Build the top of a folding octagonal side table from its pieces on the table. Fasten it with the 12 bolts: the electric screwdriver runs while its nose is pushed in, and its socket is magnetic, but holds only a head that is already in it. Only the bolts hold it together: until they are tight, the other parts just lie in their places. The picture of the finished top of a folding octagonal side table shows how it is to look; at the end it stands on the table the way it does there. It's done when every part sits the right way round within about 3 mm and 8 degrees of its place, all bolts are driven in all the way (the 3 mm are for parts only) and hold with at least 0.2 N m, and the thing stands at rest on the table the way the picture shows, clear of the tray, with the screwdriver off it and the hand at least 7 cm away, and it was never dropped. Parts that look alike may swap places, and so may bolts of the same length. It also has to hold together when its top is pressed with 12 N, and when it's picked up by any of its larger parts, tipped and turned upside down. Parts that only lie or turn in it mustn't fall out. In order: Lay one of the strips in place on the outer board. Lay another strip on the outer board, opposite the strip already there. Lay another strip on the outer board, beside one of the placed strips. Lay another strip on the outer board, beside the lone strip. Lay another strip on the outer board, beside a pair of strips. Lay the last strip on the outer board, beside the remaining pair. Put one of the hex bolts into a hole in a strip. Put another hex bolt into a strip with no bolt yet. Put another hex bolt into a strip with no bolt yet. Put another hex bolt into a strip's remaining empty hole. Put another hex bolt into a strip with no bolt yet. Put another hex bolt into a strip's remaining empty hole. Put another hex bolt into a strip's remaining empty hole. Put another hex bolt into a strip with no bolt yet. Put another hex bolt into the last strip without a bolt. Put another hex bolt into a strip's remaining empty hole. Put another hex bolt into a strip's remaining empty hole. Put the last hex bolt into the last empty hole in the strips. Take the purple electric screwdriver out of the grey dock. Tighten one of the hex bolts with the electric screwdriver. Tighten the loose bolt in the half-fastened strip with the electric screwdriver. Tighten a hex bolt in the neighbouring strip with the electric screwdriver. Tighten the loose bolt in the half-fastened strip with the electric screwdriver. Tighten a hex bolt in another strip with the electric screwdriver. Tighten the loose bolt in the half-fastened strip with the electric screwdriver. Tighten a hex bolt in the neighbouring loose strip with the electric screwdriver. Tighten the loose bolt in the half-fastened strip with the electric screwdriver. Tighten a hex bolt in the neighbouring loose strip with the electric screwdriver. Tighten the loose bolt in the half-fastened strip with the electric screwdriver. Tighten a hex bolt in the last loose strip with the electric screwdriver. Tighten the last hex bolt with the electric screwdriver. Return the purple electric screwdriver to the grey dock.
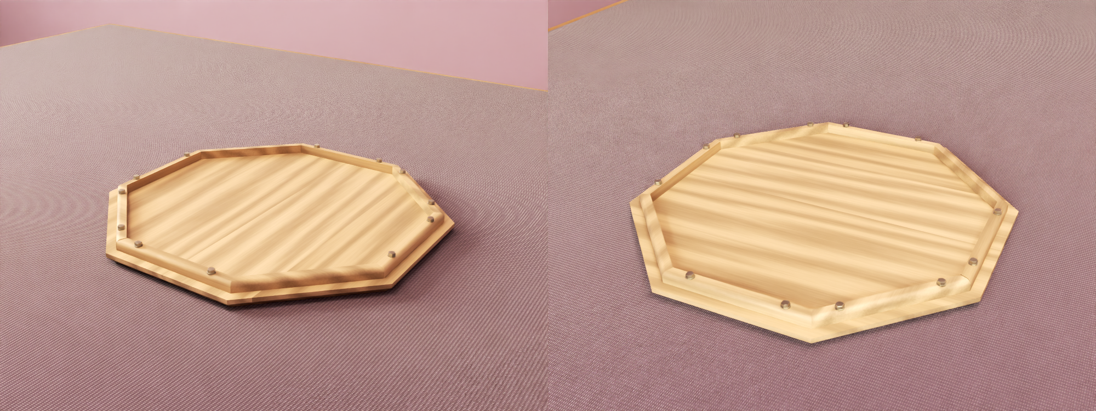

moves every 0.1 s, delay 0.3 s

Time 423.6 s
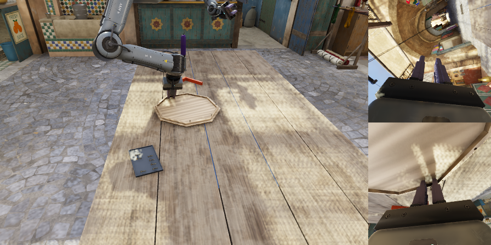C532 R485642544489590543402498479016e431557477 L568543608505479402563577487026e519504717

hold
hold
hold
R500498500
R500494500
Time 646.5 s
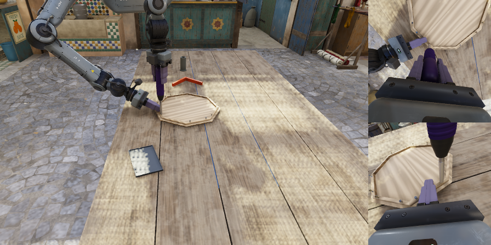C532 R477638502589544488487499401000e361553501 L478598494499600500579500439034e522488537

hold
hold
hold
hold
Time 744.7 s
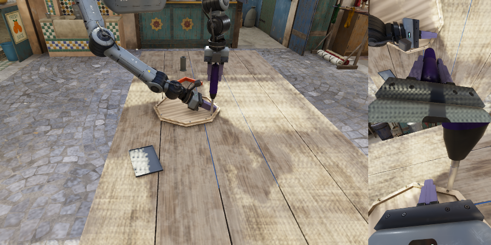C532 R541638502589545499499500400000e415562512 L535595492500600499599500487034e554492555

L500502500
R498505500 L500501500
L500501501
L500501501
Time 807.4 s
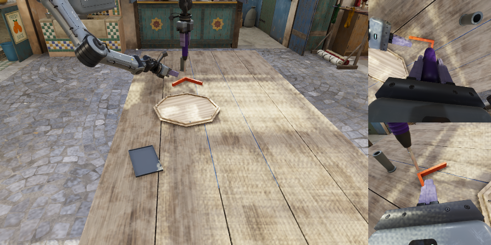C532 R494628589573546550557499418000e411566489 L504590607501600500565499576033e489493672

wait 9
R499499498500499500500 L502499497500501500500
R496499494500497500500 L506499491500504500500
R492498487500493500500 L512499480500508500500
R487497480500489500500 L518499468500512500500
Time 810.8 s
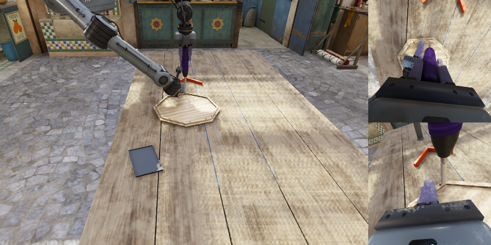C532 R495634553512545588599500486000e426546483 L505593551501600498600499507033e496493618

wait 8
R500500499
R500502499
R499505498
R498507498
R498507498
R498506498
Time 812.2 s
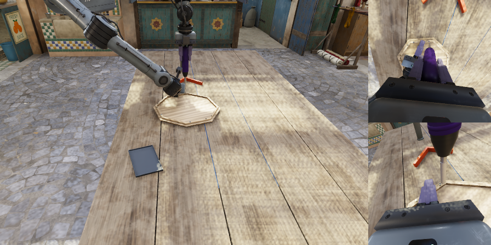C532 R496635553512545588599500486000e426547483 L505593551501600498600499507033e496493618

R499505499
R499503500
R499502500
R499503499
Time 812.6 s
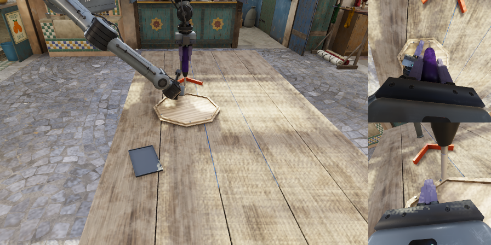C532 R495638552512545588599500486000e425548484 L505593551501600498600499507033e496493618

hold
R498503499
hold
hold
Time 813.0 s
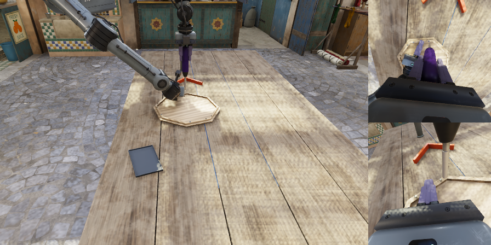C532 R495638552512545589599499486000e425549485 L505593551501600498600499507033e496493618

L500499500
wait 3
R499504500
hold
hold
R498504499
hold
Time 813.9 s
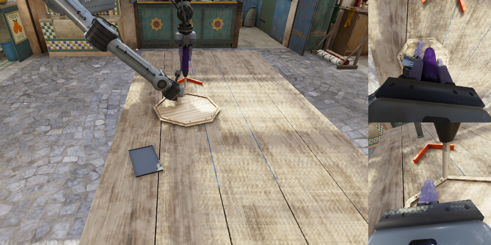C532 R494638552512544589599499486000e425549485 L505593551501600498600499507033e496493618

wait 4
R498505500
hold
hold
hold
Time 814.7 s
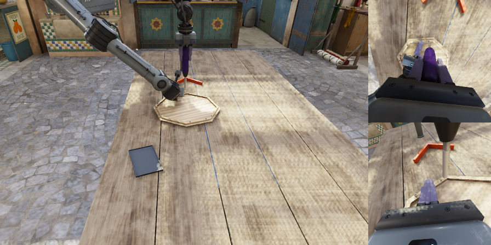C532 R494638552512544589599499486000e425549485 L505593551501600498600499507033e496493618

hold
hold
hold
hold
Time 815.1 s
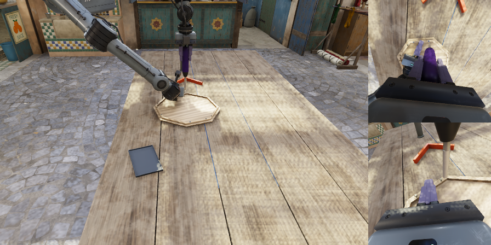C532 R494638552513544589599499486000e425549485 L505593551501600498600499507033e496493618

hold
L499500501
L498502502
L498503503
L498503503
L497503503
L497503503
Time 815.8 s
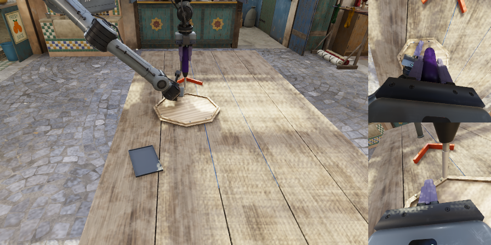C532 R494638552513544589599499486000e425549485 L505594551501600498600499507033e496493618

L498504503
L498504502
L499503501e500499499
L500502500
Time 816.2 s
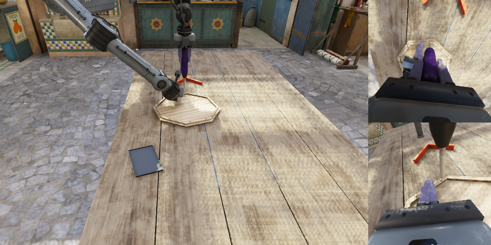C532 R494638552513544589599499486000e425549485 L504595552502600498600499507033e497494619

L500501500
L499502500
hold
L499503500
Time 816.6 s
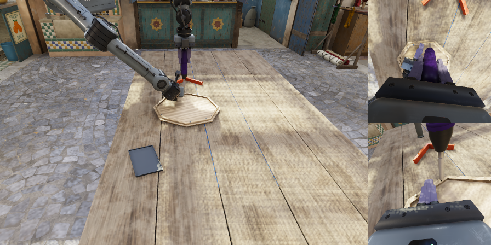C532 R494638552513544589599499486000e425549485 L504597553501600498600499507033e497495619

hold
hold
L499503501
hold
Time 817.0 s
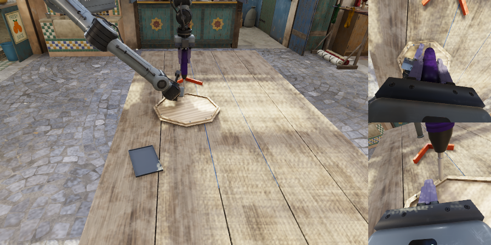C532 R494638552513544589599499486000e425549485 L504597553501600499600499507033e497495618

hold
hold
L499504502
hold
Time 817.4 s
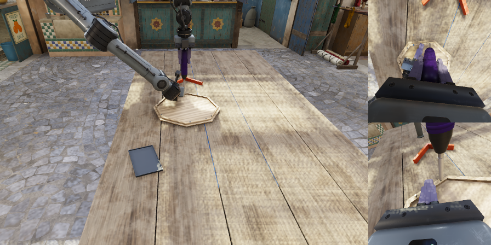C532 R494638552513544589599499486000e425549485 L504597553501600498600499507033e497495619

hold
L500503502501500499500
hold
L500504500
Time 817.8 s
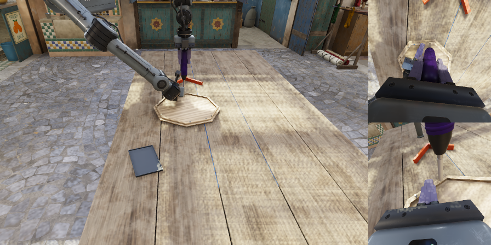C532 R494638552513544589599499486000e425549485 L504598552500600497600500507033e497495619

hold
hold
hold
L499504501
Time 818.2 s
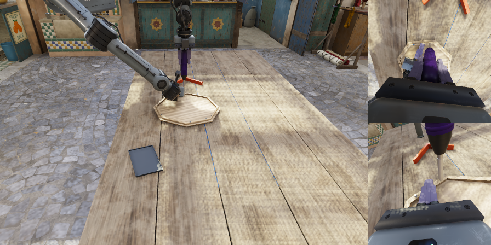C532 R494638552513544589599499486000e425549485 L503598552500600498600500507033e497495619

hold
hold
hold
hold
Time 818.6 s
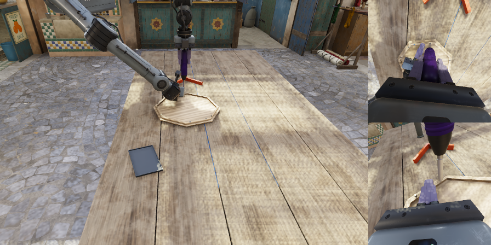C532 R494638551513544589599499486000e425549485 L504598552500600497600500507033e497495619

hold
L499504500
hold
L500503501
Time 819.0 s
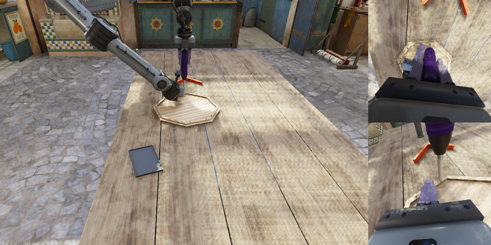C532 R494638552513544589599499486000e425549485 L504598553500600498600500507033e497495619

hold
L499503501
L499504501
hold
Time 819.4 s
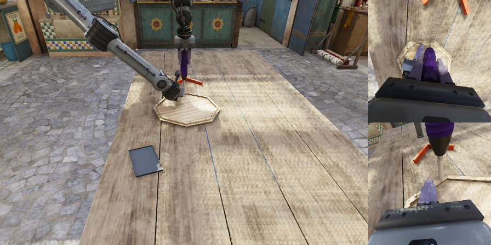C532 R494638552513544589599499486000e425549485 L504598553500600498600500507033e497496618

hold
L500504501
hold
hold
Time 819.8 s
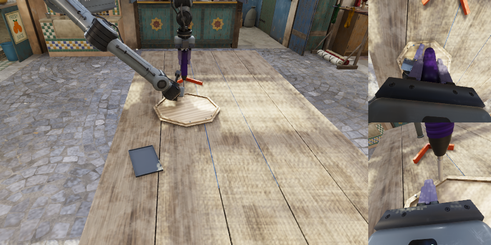C532 R494638552513544589599499486000e425549485 L504598553501600498600500507033e497496619

hold
hold
hold
hold
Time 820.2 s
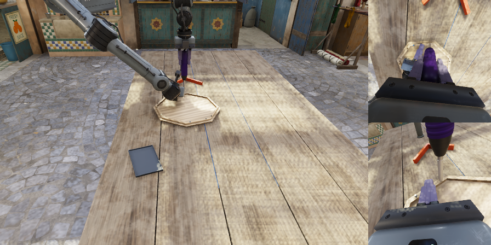C532 R494638552513544589599499486000e425549485 L504599553500600498600500507033e497496619

hold
hold
hold
L499503501
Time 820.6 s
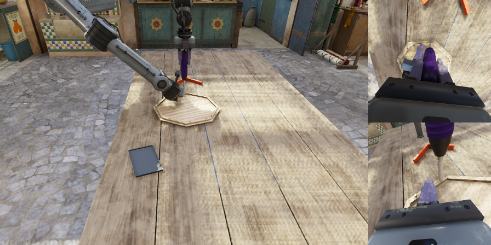C532 R494638552513544589599499486000e425549485 L504599553500600498600500507033e497496619

hold
hold
hold
L499504501
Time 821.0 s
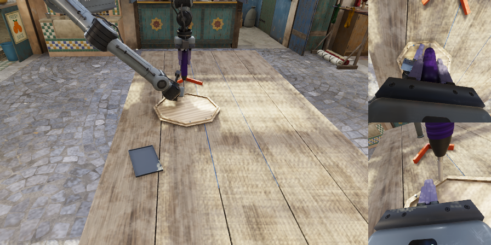C532 R494638552513544589599499486000e425549485 L504599553500600498600500507033e497496619

hold
hold
hold
hold
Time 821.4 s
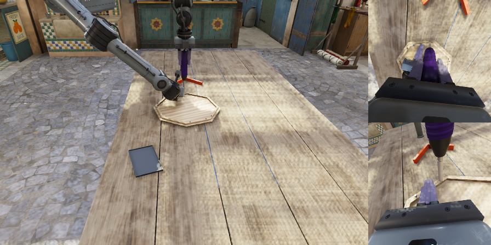C532 R494638552513544589599499486000e425549485 L504599553501600498600500507033e497496619

hold
hold
hold
L500504501
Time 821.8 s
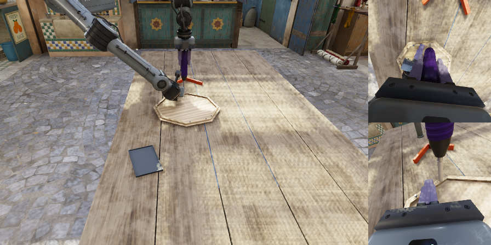C532 R494638552513544589599499486000e425549485 L504599553501600498600500507033e497496619

hold
hold
hold
hold
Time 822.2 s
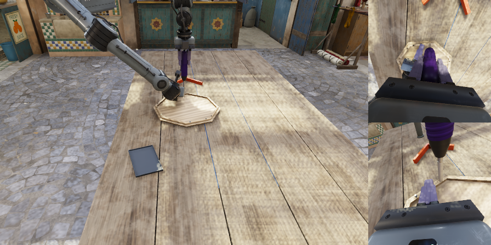C532 R494638552513544589599499486000e425549485 L504599553500600498600500507033e497496619

hold
hold
hold
hold
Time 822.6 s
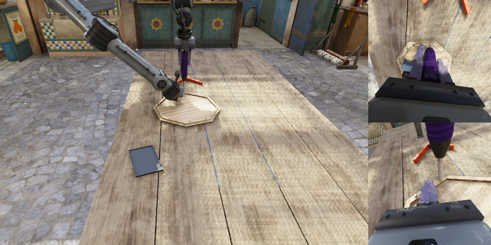C532 R494638552513544589599499486000e425549485 L504599553500600498600500507033e497496619

hold
L500504500
hold
L499503501
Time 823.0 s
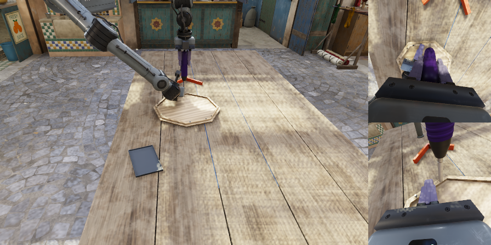C532 R494638552513544589599499486000e425549485 L504599553500600498600500508033e497496619

hold
hold
L500504501
hold
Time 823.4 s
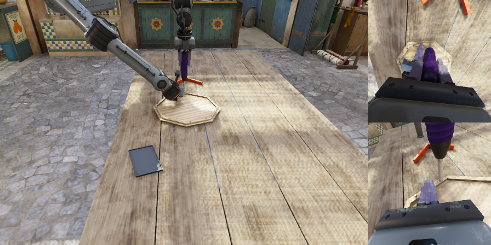C532 R494638552513544589599499486000e425549485 L504600553501600498600500507033e497497618

hold
hold
L500504501
hold
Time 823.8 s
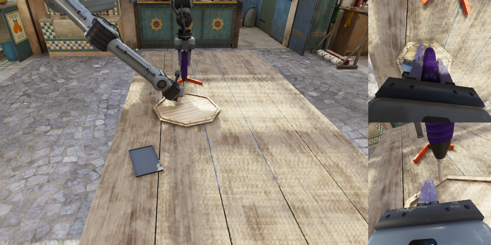C532 R494638552513544589599499486000e425549485 L504600553500600498600500507033e497497618

hold
hold
L499505501
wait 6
L500505501
hold
hold
hold
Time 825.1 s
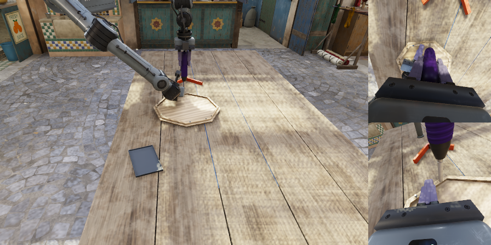C532 R494638552513544589599499486000e425549485 L504600553500600498600500507033e497497618

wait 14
L499503501
L499500501
L499496501
L499493501
L500491501
L500488501
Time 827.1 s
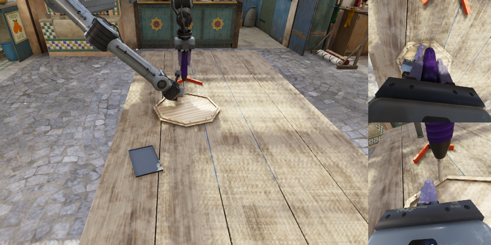C532 R494638552513544589599499486000e425549485 L504599553501600498600500507033e497496618

L499490501
L495492505500501500500
L489493513500503500500e501491512
R498505500 L482495523500505500500
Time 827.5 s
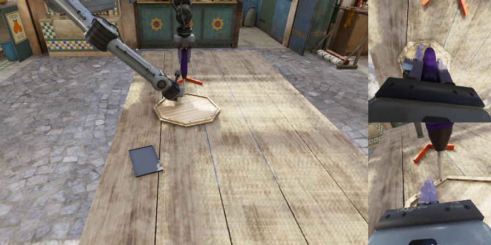C532 R494638552513544589599499486000e425549485 L504596553501600498600499507033e497495620

L475498531500508500500
L470499534500510501500
L468499530501512501500e500495523
L471500518501514500500
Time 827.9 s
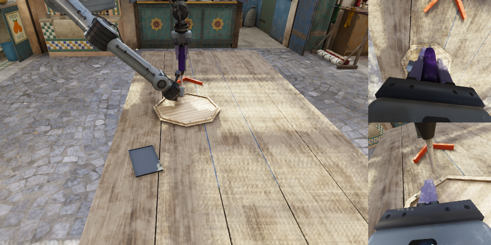C532 R494638552513544589599499486000e425549486 L499593559501600498600499503033e497491625

L477499500500515500500
L485499481500515501500
L495499464500514501500e497498463
L501498455500512500500
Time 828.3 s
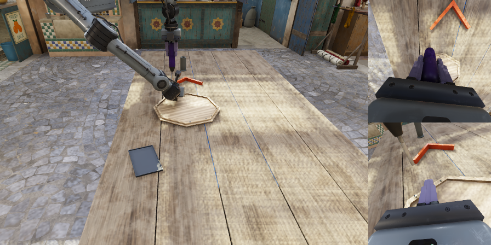C532 R494638552513544589599499486000e425549485 L486593571501600498599499485033e498490635

L505498454500509499500
L505499462500507500500
L504499474499505500500
L502499486
